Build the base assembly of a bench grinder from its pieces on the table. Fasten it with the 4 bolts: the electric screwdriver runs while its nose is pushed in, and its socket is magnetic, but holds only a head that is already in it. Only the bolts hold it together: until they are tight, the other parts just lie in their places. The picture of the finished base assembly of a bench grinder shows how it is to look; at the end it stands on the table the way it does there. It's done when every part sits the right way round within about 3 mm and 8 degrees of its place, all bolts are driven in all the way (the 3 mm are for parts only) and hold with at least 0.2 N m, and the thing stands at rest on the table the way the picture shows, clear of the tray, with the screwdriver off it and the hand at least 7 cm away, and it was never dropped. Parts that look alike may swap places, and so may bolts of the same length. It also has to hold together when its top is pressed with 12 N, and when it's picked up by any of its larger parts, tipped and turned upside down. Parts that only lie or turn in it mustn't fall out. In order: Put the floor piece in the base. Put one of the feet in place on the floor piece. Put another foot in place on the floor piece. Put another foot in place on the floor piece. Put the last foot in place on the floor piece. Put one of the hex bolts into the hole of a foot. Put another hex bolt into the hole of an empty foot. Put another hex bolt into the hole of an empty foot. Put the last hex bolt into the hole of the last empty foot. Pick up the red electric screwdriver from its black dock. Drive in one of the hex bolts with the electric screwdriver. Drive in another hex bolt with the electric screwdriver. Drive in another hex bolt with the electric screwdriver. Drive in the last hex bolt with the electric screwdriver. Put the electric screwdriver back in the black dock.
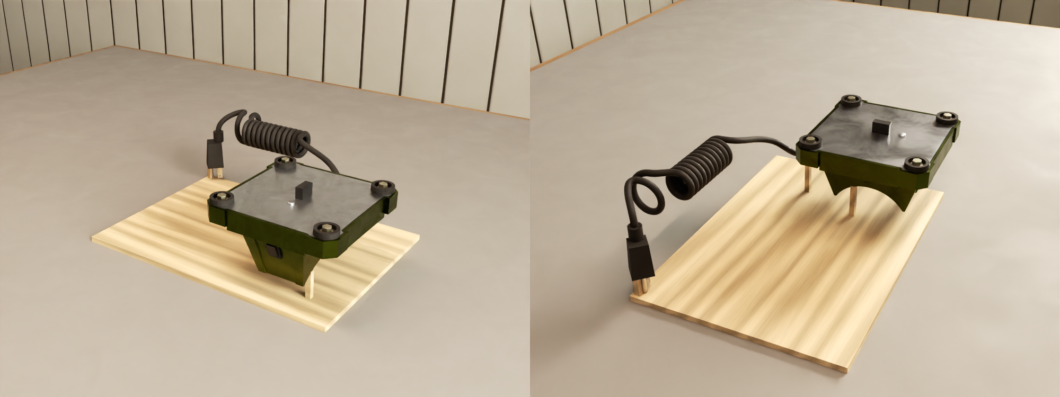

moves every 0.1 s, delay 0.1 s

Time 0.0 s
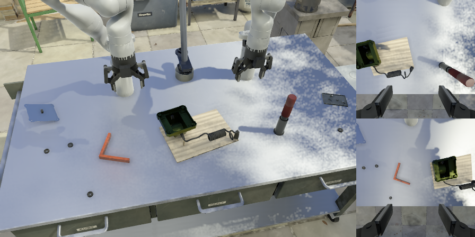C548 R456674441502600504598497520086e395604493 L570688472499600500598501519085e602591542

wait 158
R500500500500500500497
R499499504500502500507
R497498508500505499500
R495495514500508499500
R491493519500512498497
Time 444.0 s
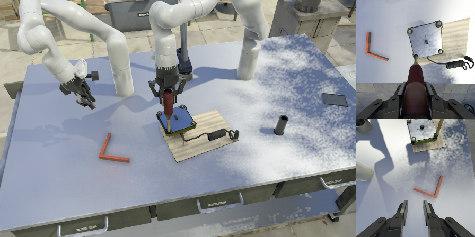C548 R412708461538592506519498402031e359615526 L492696449502598480598502519038e557619505

hold
hold
hold
hold
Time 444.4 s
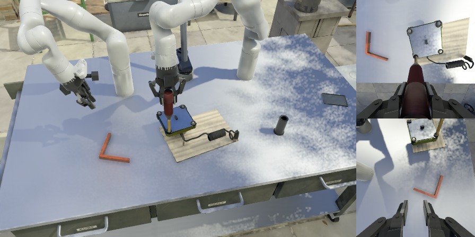C548 R412708461538592506519498402031e359615526 L493696449502598480598501519038e557619505

L500506502
hold
hold
hold
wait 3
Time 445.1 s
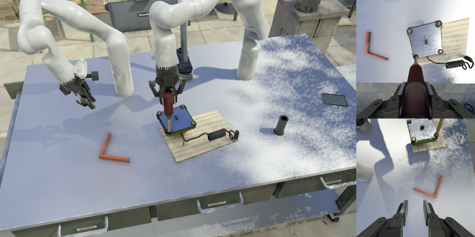C548 R412708461538592506519498402031e359615526 L493696449502598480598502519038e557619505

hold
hold
hold
hold
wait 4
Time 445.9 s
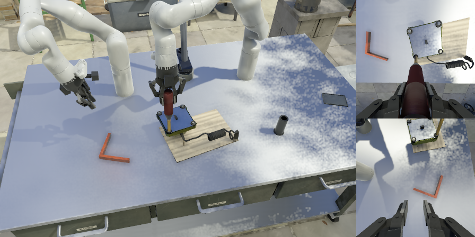C548 R412708461538592506519498402031e359615526 L493696449502598480598502519038e557619505

hold
hold
hold
hold
hold
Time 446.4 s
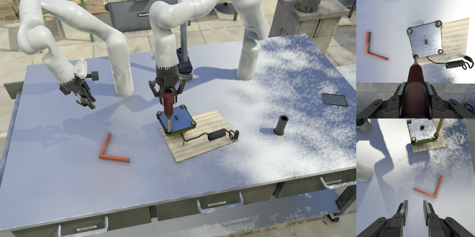C548 R412708461538592506519498402031e359615526 L493696449502598480598502519038e557619505

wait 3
L500507502
L500508502
hold
L500508501
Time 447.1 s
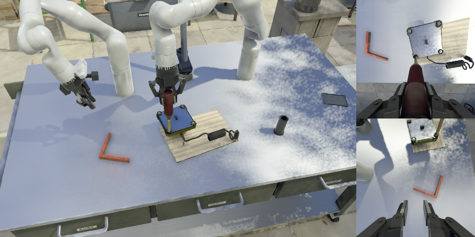C548 R412708461538592506519498402031e359615526 L493697450502598479598502519038e557618505

hold
hold
L500509502
hold
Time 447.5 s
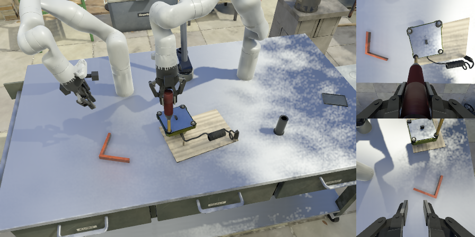C548 R412708461538592506519498402031e359615526 L493697449502598480598502519038e557619505

hold
hold
hold
hold
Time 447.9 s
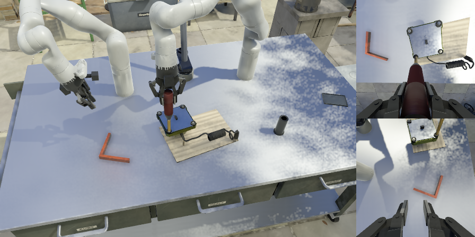C548 R412708461538592506519498402031e359615526 L493697449502598480598502519038e557618505

hold
hold
hold
hold
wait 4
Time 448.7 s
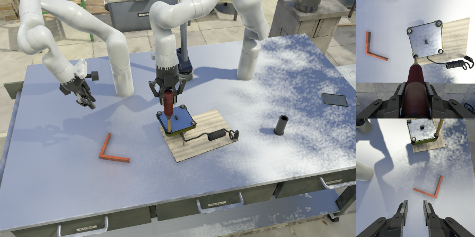C548 R412708461538592506519498402031e359615526 L493697449502598480598502519038e557618505

hold
hold
hold
Le494497507
hold
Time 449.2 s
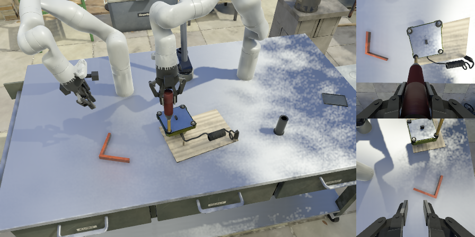C548 R412708461538592506519498402031e359615526 L493697449502598480598502519038e556618506

hold
hold
hold
hold
hold
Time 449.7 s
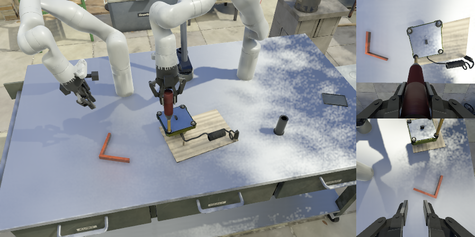C548 R412708461538592506519498402031e359615526 L493697449502598479598502519038e555617508

hold
hold
hold
hold
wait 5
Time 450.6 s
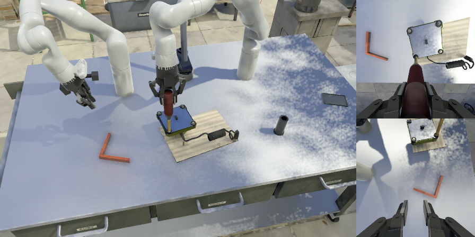C548 R412708461538592506519498402031e359615526 L493697449502598480598502519038e555617508

hold
hold
hold
hold
hold
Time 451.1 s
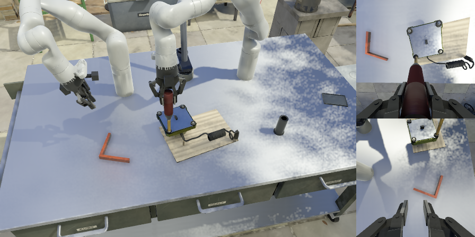C548 R412708461538592506519498402031e359615526 L493697449502598479598502519038e556617508

hold
hold
hold
hold
hold
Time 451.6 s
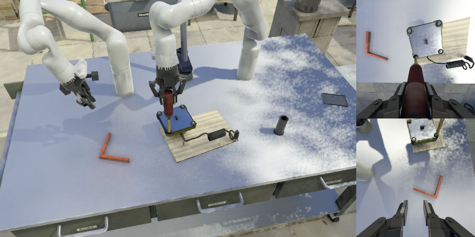C548 R412708461538592506519498402031e359615526 L493697449502598479598502519038e556617508

hold
L500509501
L501509496505500501500
L503508490509500502500
L505509486510500502500
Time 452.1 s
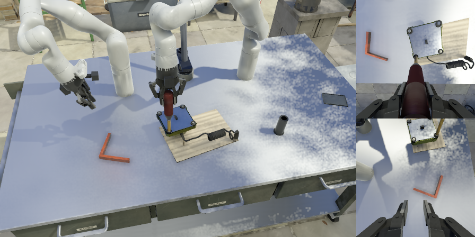C548 R412708461538593506519498402031e359615526 L493697447501599485598502519038e555620504

L504510487510501502500
L503509492
L501508497503500500500
L499507500
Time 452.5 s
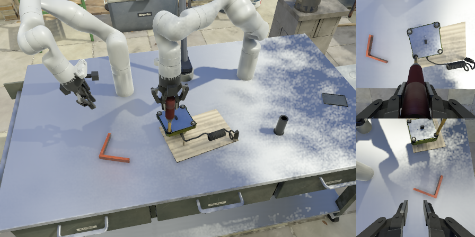C548 R412708461538593506519498402031e359615526 L494697444499600494598502519038e553627499

L498507501500500499500
L497506506497500499500
L497505512493500498500
L496505515492500498500
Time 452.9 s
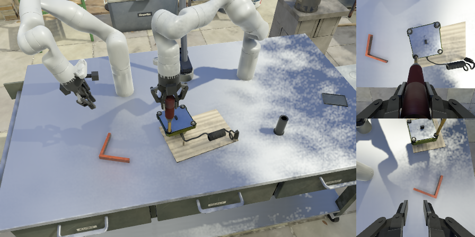C548 R412708461538592506519498402031e359615526 L494697446501599489598502519038e554623502

L496506515492500498500
L497507510
L500506504499500499500
L501504500
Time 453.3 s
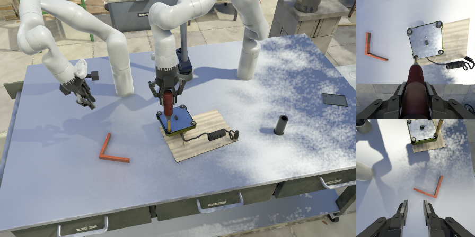C548 R412708461538592506519498402031e359616526 L492697450502598480598501519038e555617507

hold
hold
L500506501
hold
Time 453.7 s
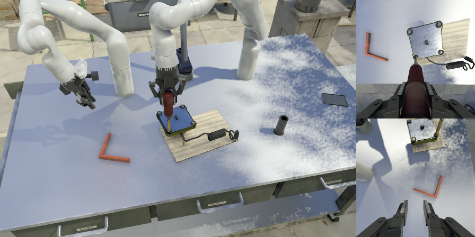C548 R412708461538592506519498402031e359615526 L492697450502598481598502519038e555617507

hold
hold
hold
hold
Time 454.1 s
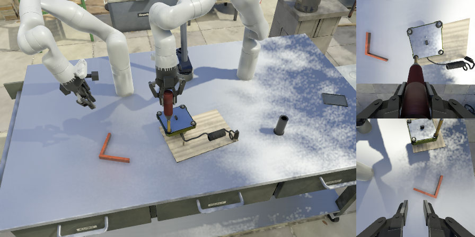C548 R412708461538593506519498402031e359615526 L492697450502598481598502519038e555617507

L501506501
hold
L500506501
L500507500
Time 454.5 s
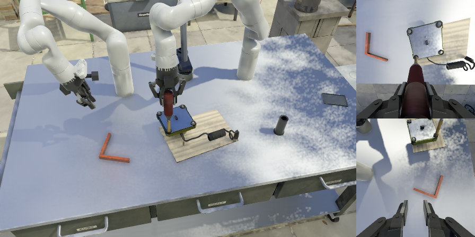C548 R412708461538592506519498402031e359615526 L492698450502598480598502519038e555617507

hold
L500507501
hold
L501507501
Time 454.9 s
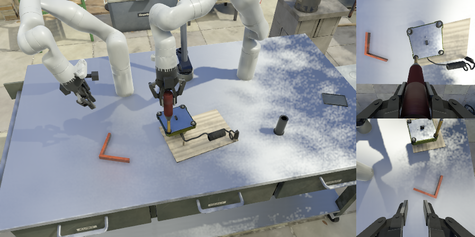C548 R412708461538592506519498402031e359615526 L492698450502598480598501519038e555617507

L501508501
hold
hold
hold
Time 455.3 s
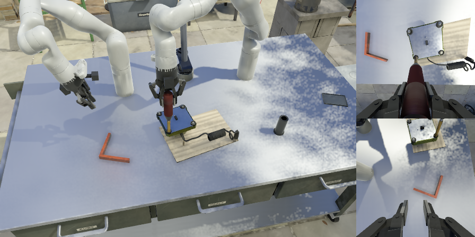C548 R412708461538592506519498402031e359615526 L492699450502598480598502519038e555617507

L501508501
hold
L500508501
L500508500
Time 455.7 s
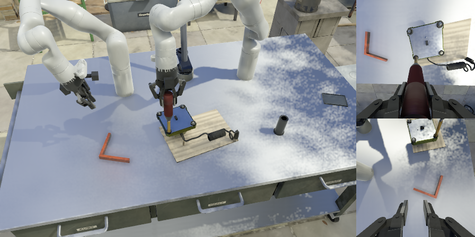C548 R412708461538592506519498402031e359615526 L492699450502598480598502520038e555617507

hold
hold
L501509501
hold
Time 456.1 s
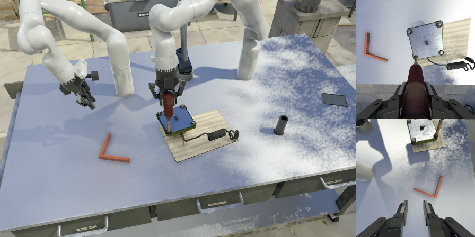C548 R412708461538592506519498402031e359615526 L492699450502598480598501519038e555617507

hold
hold
hold
hold
Le496499503
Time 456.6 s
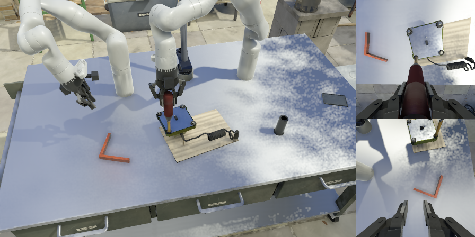C548 R412708461538592506519498402031e359615526 L492699450502598480598502519038e555617507

hold
hold
L500509501
hold
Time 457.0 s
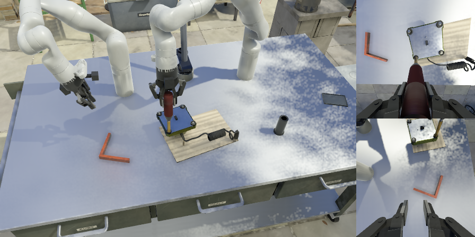C548 R412708461538592506519498402031e359615526 L492699450502598480598502519038e555616509

hold
hold
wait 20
L500507500
L500505499
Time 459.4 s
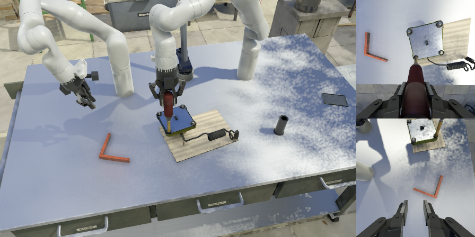C548 R412708461538592506519498402031e359615526 L492699450502598481598501519038e554617509

L499499499
L499493499
L498489501
L497482506
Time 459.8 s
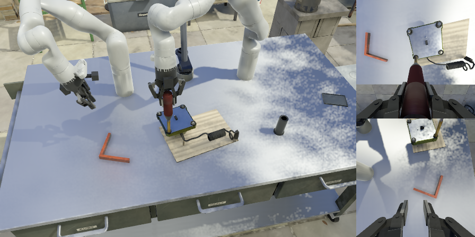C548 R412708461538592506519498402031e359615526 L492697449503598481598501519038e553618508

L494480515
L491486524
L490495530
L489498533
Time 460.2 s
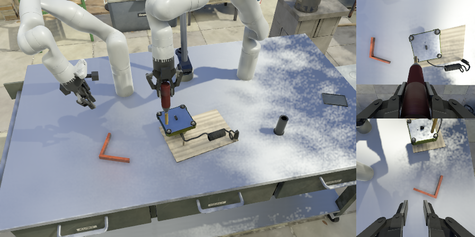C548 R412708461538592506519498402031e359615526 L489692458503598481598501519038e552614513

L491500530
L493501524
L496499513
L498498506
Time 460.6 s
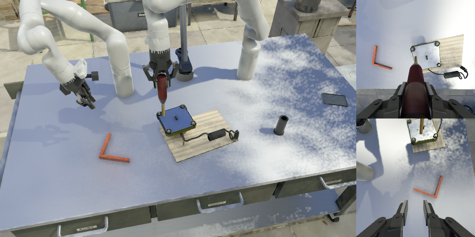C548 R412708461538592506519498402031e359615526 L486692468503598481598501519038e552611518

hold
hold
hold
hold
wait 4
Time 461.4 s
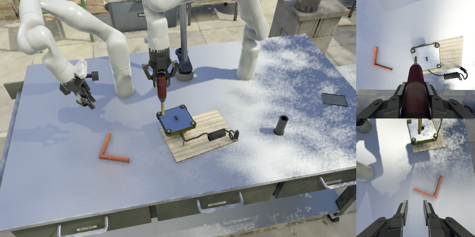C548 R412708461538592506519498402031e359615526 L486692469503598481598501519038e552611518

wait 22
L498500502
L495501505
L492502509
L489502513
L489503512
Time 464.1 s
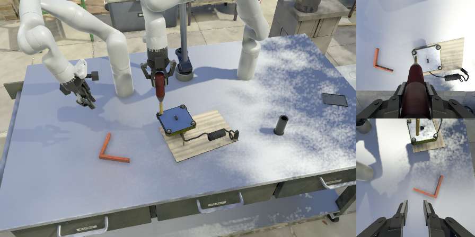C548 R412708461538592506519498402031e359615526 L483693472503598481598501519038e550611519

L491504510
L496504505
L498503503
L498502501
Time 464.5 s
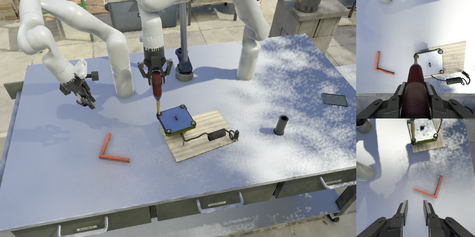C548 R412708461538592506519498402031e359615526 L480695475503598481598501519038e549611520

L497502500500500498500
L495504501500500496500
L492505502500500495500
L490508502500500493500
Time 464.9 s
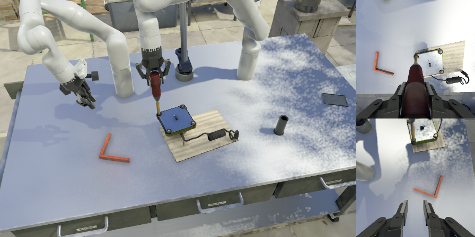C548 R412708461538593506519498402031e359615526 L478696475508598480598496519038e543615520

L488510501500500492500
L490510501500501493500
hold
hold
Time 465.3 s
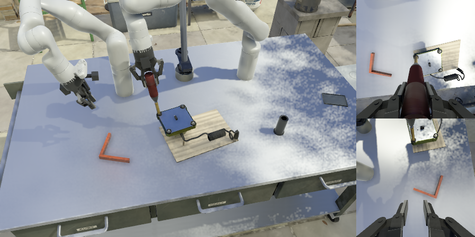C548 R412708461538593506519498402031e359615526 L475697475517596480597487518038e532623520

L502504501
L506504501501500504500
L512503500502500507500
L515502499503500509500
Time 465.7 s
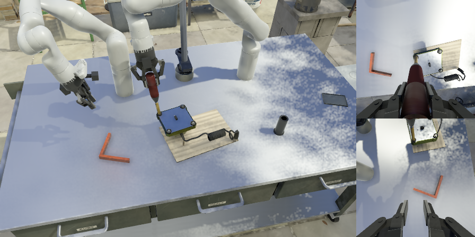C548 R412708461538592506519498402031e359615526 L477697475512597479598492518038e539617520

L516504500502500509500
L512503501501500507500
hold
hold
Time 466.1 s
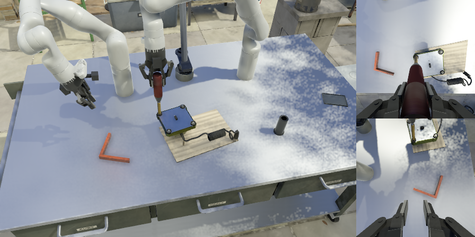C548 R412708461538592505519498402031e359615526 L482697475502598480598502518038e551610520

hold
hold
hold
hold
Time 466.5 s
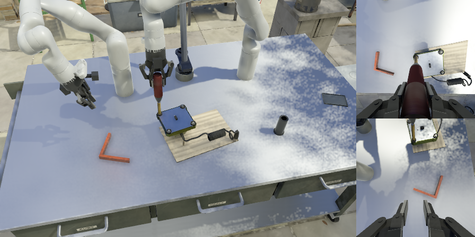C548 R412708461538592506519498402031e359615526 L481697475502598480598502518038e551610520

hold
hold
hold
hold
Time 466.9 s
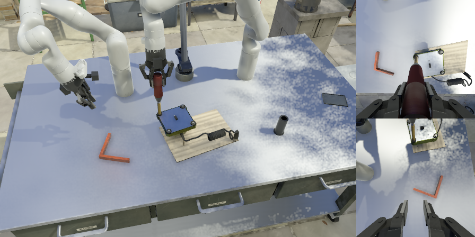C548 R412708461538593506519498402031e359615526 L481697475502598480598502518038e551610520

L500504501
L500505501
L500506501
hold
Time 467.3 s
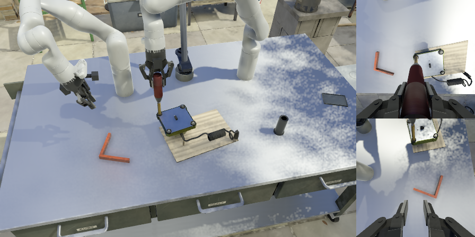C548 R412708461538593506519498402031e359615526 L481698475502598480598502518038e550610520

L501506501
hold
L500506501
L500506501
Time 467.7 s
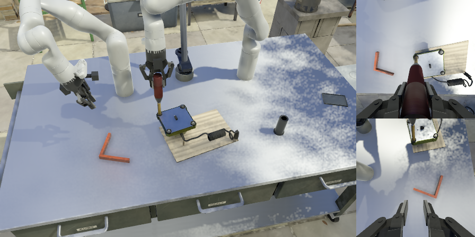C548 R412708461538592506519498402031e359615526 L481698475502598480598502518038e551610520

hold
hold
L500506501
hold
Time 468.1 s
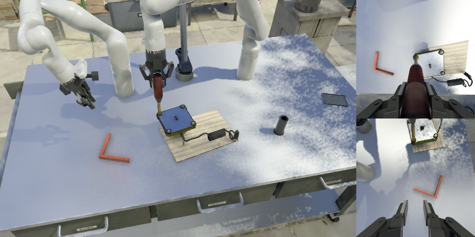C548 R412708461538592506519498402031e359615526 L481698475502598480598502519038e551610520

L500507501
hold
hold
L501506501
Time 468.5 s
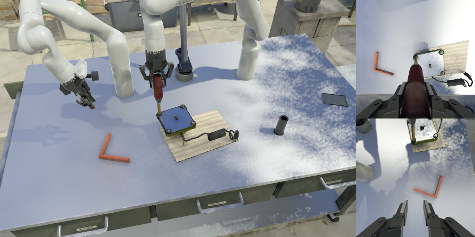C548 R412708461538592506519498402031e359615526 L481699475502598480598502518038e550610520

L501507501
hold
hold
hold
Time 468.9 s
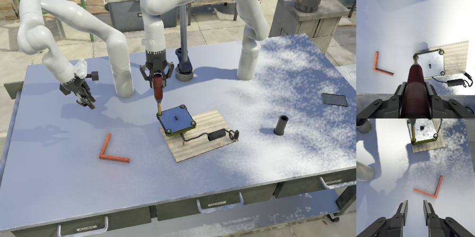C548 R412708461538592506519498402031e359615526 L482699475502598480598502519038e551610520

hold
hold
hold
hold
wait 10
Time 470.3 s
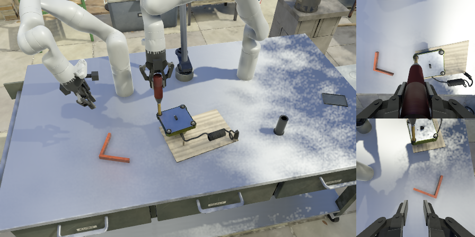C548 R412708461538592506519498402031e359615526 L482699475502598480598502519038e551610520

hold
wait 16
L500505501
L500502500
L500497499
